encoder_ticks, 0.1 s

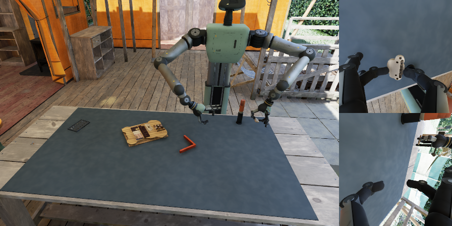R joints 53 49 -83 89 -38 23 22, 497 -90 163, 0 81 -59, -20 58 79, 45, tips 0 -32 129, 23 102 129, 0 30 131, -23 101 131. L joints 69 67 -114 112 -38 -7 -149, 363 264 89, 0 -34 -94, -9 -94 34, 28, tips 0 25 129, 23 -78 145, 0 -21 131, -23 -77 145. Torso joints 870. Base. Camera 1812 -234 987, -85 -10 -52, -11 99 0
2649,2609,1105,3066,1619,2309,2299,45,0,-32,129,23,102,129,0,30,131,-23,101,131,2835,2807,747,3318,1614,1972,348,28,0,25,129,23,-78,145,0,-21,131,-23,-77,145,870,0,0,2048

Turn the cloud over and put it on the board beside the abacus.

2592,2579,1151,2965,1672,2487,2311,45,0,-32,130,23,102,130,0,30,130,-23,103,129,2828,2802,765,3298,1641,2039,346,13,0,16,125,23,-79,145,0,-7,124,-23,-77,146,870,0,0,2048
